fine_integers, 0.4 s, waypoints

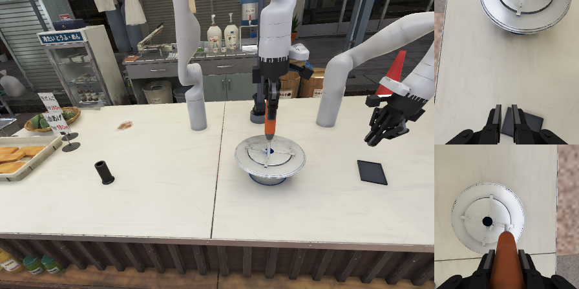R 485 -19 301, 0 2 -100, 100 -7 0, 31. L 476 296 190, 0 -34 -94, -100 0 0, 14. Camera 1041 -112 574, -81 -11 -58, -8 99 -8
48540,-1910,30130,-22883,-21302,-301,3139,47606,29597,18961,20292,-20350,3573,1401

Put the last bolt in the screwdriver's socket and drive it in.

48540,-1913,29729,-22893,-21295,-270,2175,47605,29537,18916,20328,-20222,3623,1400
